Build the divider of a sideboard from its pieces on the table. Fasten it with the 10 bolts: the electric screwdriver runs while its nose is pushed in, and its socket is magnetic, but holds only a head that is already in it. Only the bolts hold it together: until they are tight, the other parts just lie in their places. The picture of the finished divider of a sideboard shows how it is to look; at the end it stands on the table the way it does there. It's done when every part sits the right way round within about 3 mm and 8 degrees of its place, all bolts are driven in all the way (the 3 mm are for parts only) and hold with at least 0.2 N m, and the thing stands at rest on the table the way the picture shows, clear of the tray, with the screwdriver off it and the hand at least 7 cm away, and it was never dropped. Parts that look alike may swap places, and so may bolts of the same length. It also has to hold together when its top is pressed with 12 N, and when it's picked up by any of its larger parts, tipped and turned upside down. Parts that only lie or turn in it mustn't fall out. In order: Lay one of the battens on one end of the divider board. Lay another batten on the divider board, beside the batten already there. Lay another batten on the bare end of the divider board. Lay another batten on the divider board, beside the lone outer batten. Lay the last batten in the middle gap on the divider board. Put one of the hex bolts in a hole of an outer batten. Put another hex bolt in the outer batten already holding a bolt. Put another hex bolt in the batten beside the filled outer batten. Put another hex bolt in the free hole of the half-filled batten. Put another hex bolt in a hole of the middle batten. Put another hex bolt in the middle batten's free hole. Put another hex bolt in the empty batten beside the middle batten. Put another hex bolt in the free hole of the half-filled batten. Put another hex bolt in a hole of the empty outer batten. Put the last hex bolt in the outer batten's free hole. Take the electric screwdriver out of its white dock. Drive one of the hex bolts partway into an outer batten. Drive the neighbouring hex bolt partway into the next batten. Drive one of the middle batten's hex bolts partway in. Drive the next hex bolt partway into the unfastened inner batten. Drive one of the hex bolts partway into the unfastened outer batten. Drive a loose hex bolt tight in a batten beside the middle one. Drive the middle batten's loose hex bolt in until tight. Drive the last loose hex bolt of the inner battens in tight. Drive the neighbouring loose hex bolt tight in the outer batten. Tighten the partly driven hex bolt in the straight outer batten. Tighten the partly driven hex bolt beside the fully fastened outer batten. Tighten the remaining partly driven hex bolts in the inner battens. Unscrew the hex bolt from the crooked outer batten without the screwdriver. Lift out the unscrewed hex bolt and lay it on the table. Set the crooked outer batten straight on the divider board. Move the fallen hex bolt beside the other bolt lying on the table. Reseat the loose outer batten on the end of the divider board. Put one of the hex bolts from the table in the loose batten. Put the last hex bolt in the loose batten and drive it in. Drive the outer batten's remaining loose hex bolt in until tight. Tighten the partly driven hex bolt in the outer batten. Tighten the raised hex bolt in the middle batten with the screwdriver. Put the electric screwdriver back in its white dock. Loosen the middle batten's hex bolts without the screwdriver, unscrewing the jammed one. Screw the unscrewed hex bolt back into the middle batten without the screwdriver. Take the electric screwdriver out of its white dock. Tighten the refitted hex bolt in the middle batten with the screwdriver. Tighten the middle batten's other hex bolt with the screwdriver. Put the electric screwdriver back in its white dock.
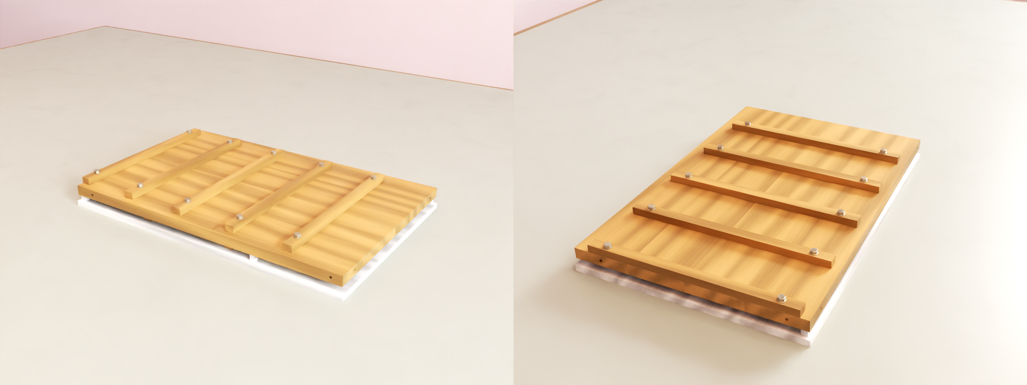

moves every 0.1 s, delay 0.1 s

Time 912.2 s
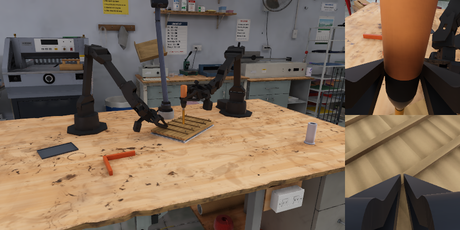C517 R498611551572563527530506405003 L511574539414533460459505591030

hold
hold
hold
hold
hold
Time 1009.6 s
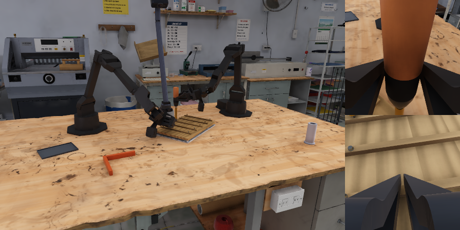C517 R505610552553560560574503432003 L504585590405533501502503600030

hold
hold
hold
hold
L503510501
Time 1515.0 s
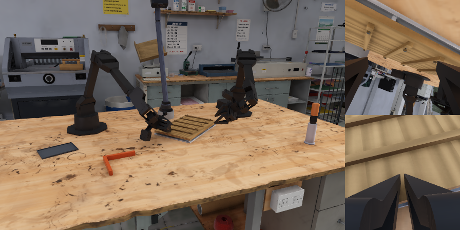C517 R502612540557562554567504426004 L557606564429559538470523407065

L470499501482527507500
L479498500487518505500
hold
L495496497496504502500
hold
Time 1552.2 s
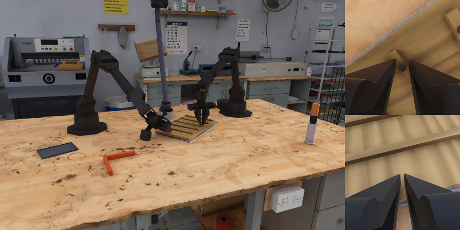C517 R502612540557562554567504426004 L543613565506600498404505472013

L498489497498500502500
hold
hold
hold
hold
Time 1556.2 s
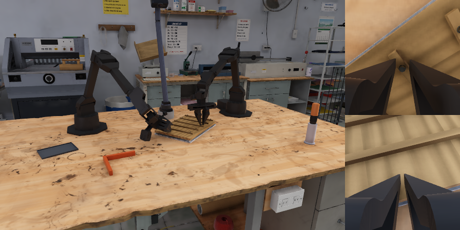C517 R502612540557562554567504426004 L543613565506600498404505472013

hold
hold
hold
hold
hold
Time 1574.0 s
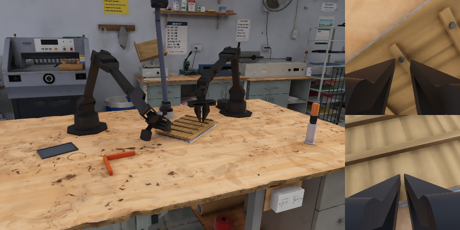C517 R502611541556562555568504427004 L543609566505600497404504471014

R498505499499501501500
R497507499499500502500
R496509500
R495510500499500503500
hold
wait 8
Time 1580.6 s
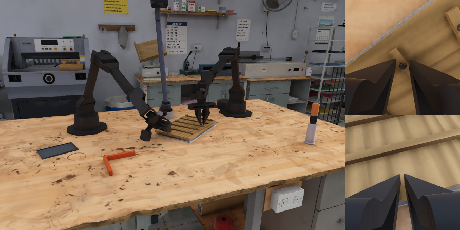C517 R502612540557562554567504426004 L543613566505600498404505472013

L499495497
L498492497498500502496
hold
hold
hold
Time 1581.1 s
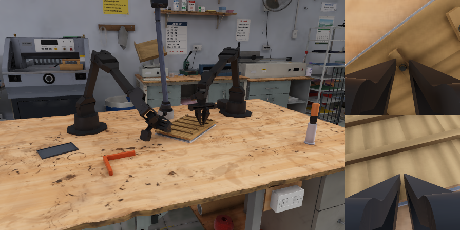C517 R502612540557562554567504426004 L543614566505600498404504472012

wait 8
L498492497498500502488
hold
hold
hold
hold
hold
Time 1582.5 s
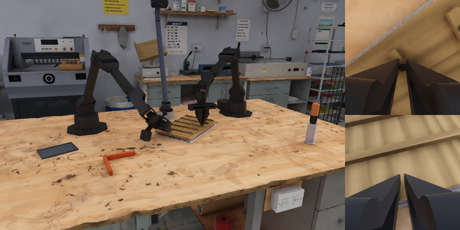C517 R502612540557562554567504426004 L543614566505600498404504472006

hold
hold
hold
hold
hold
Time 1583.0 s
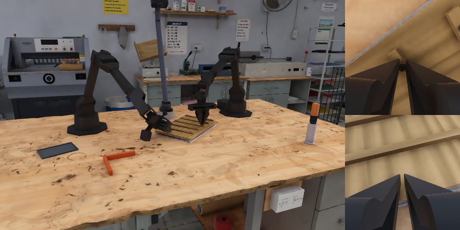C517 R502612540557562554567504426004 L543614566505600498404504472006

hold
hold
L498491496498498502500
L498491496498481502500
L498491496497459503500
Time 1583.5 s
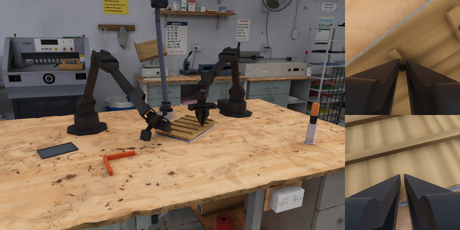C517 R502612540557562554567504426004 L543614566505600498404504473006

L498491496496441504500
L498491496495434504500
L499491496495433504500
L499491496495432504500
L499491496495432504500
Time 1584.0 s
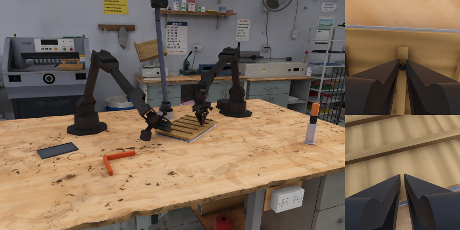C517 R502612540557562554567504426004 L543614566505600498458500409006

L499491496495431504500
L499491497495432504500
L499491497495434504500
L498491497496451504500
L498491497497472503500
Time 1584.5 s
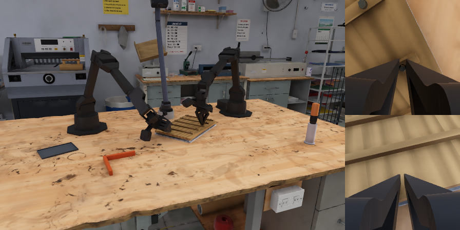C517 R502612540557562554567504426004 L543614565505600497553495415006

hold
hold
L498491497498498502500
hold
hold
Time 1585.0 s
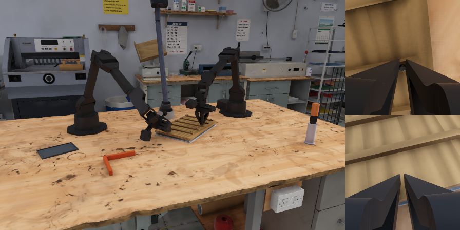C517 R502612540557562554567504426004 L543614565505600497565495424006

hold
hold
hold
hold
hold
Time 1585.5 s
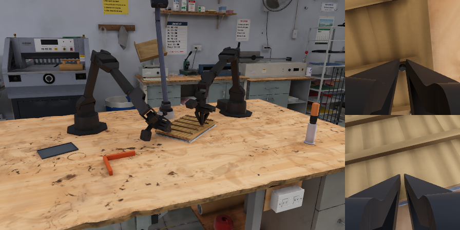C517 R502612540557562554567504426004 L543614565505600497565495424006

hold
hold
hold
hold
hold
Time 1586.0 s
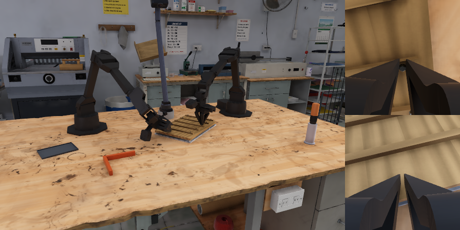C517 R502612540557562554567504426004 L543614565505600497565495424006

hold
hold
hold
hold
hold
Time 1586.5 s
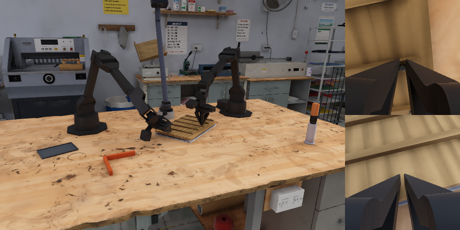C517 R502612540557562554567504426004 L543614565504600497565495425006

hold
hold
hold
hold
hold
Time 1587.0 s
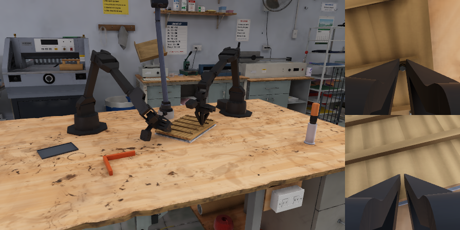C517 R502612540557562554567504426004 L543614565504600497565495425006

hold
hold
hold
hold
hold
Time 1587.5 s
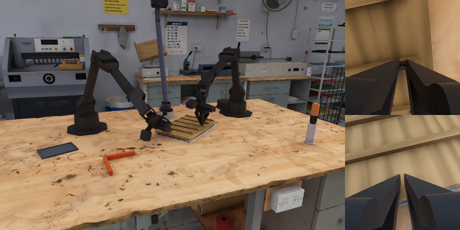C517 R502612540557562554567504426004 L543614565504600497565495425006

hold
hold
hold
hold
hold
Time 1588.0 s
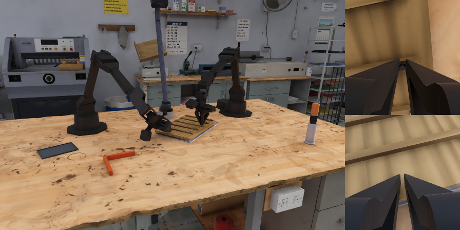C517 R502612540557562554567504426004 L543614565504600497565495425006

hold
hold
hold
hold
hold
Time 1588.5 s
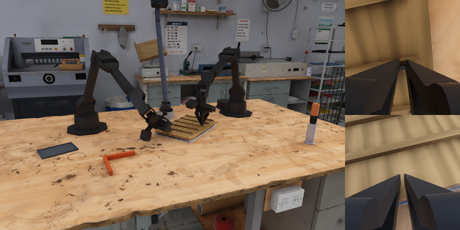C517 R502612540557562554567504426004 L543614565504600497566495425006

hold
hold
hold
hold
hold
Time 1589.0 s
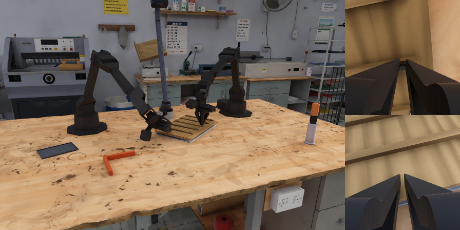C517 R502612540557562554567504426004 L543614565504600497566495425006

hold
hold
hold
hold
L498491497498500502514
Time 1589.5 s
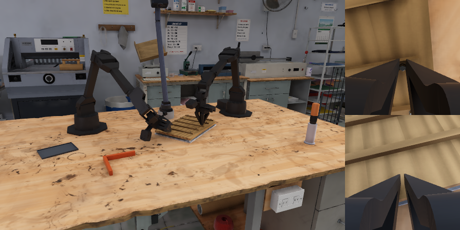C517 R502612540557562554567504426004 L543614565504600497566495425007

L498491497498501502506
L498491497497502502500
hold
L498489497
L497484496
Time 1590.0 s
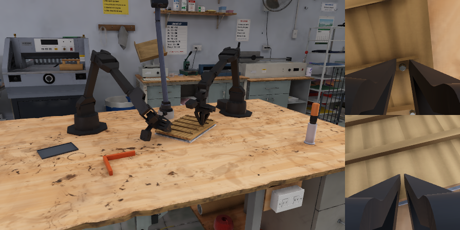C517 R502612540557562554567504426004 L543614565504600497565495424012

L496480496497503503500
L496477496497508502500
L496476495496517502500
L496477495497527502500
L496480495498536501500
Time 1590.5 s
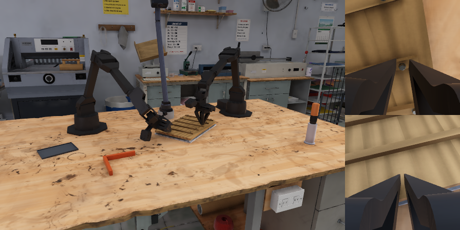C517 R502612540557562554567504426004 L543613565505600497558495419012

L496481496498541501500
L496482496498542501500
L495482495498542501500
L495482495498542501500
L496482496498542501500
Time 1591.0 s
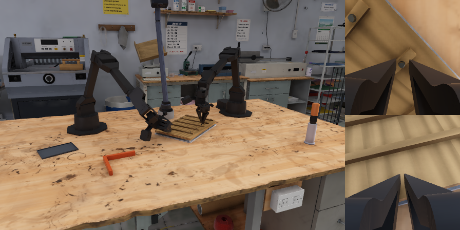C517 R502612540557562554567504426004 L543611565505600497499497400012

L496483496499542501500
L496483496499542501500
L496482496499542501500
L496483496498542501500
L496483496498542501500
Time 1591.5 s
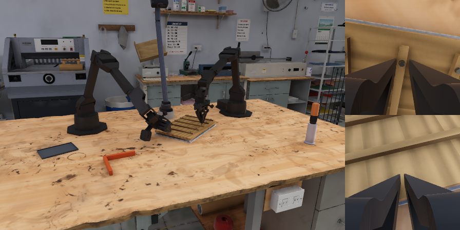C517 R502612540557562554567504426004 L543611565505600498445501416012

L496483496498542501500
L496483496498539501500
L496483496498533501500
L496483496498525502500
L495483496497515502500
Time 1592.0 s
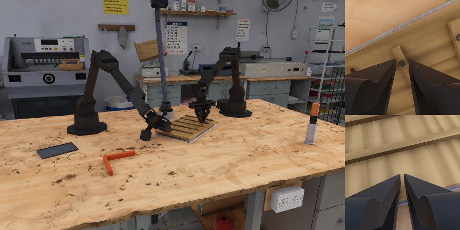C517 R502612540557562554567504426004 L543611565505600498408504460012

hold
hold
hold
hold
hold
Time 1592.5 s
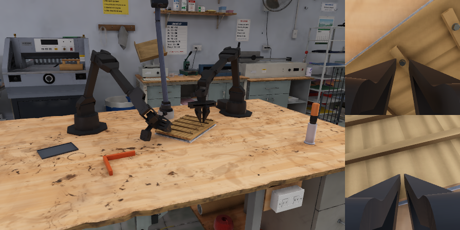C517 R502612540557562554567504426004 L543611565505600498404505472012

hold
L496484496
L497491497498500502500
L499498499499500501503
L499501500
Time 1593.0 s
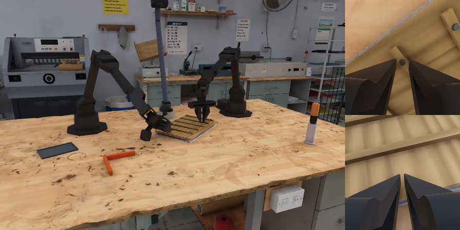C517 R502612540557562554567504426004 L543611565505600498404505472012

L499503500
L499504500
L499504499500500500503
L498503499500499500495
hold
